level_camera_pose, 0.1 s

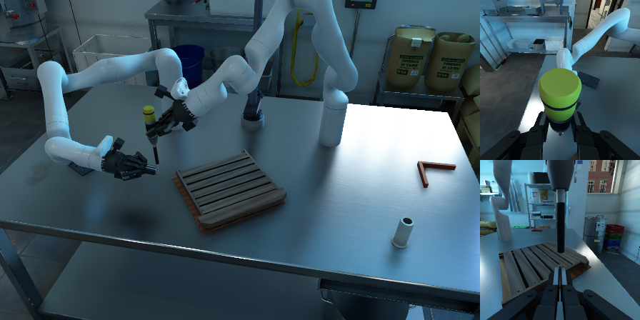R -292 788 968, 98 11 -18, -18 0 -98, 2. L -251 626 960, -81 59 8, 11 1 99, 31. Camera 914, 0 61 79, 100 0 0
R427697492598511482482500402002 L437656490419559508511501599031

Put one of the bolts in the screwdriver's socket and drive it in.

R429697492598511481481500402000 L437656490419559508511501599000
